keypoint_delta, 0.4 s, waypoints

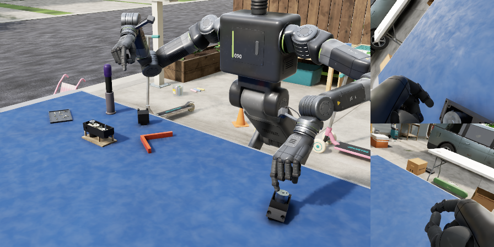R -200 370 1448, 24 91 -34, -45 -20 -87, 0, tips 33 78 94, 29 110 122, 5 40 64, -10 38 59, -22 38 54. L 276 564 952, 6 99 -13, 81 3 59, 37, tips 15 -11 124, 15 -82 125, 6 -43 74, -10 -40 66, -21 -39 59. Base. Camera 1423, 0 38 93, 100 0 0

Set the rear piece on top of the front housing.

R500500500t500500500i500500500m500500500r500500500l500500501 L514500498487503481458497525t500500500i500500500m501499500r500500500l500500500 B500500500
